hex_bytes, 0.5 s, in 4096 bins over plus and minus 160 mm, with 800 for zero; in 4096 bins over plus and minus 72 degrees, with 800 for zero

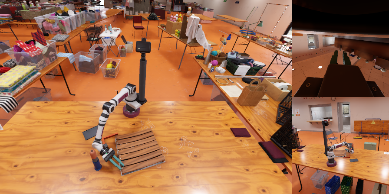R -120 920 412, 80 11 -59, 60 -3 80, 16. Camera 979, 3 62 78, 100 -5 0

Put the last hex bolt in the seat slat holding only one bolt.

76481D6B07FE83B853FFF
